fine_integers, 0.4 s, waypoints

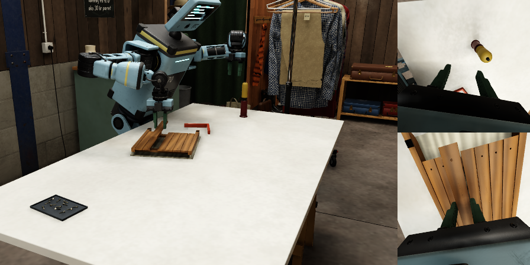R 297 -470 857, 0 0 -100, 95 31 0, 30. L 399 221 1013, 0 -6 -100, 95 -31 2, 59. Base. Camera 1127 -1918 1328, -39 88 -29, 91 41 2
29687,-46976,85661,18434,25403,-41,2953,39907,22080,101310,24998,18213,-551,5921,0,0,0

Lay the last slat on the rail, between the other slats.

29650,-46985,85739,18430,25403,-45,2291,39747,23027,101578,29122,10845,-145,5921,7,3,1
